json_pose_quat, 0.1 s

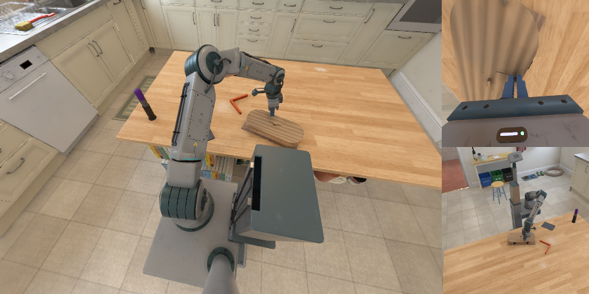R -242 -546 76, -25 0 -97, 6 -100 -2, 6. Base. Head -80 58. Camera -65 82 668, 9 -52 -85, -99 -17 0
{"arm": {"position": [-0.242, -0.546, 0.076], "rotation": [0.004, -0.992, -0.033, 0.124], "gripper": 0.006}, "base": [0.000, 0.000, 0.000], "head": [-1.397, 1.014]}

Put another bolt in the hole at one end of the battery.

{"arm": {"gripper": 0.000}, "head": [-1.395, 1.014]}
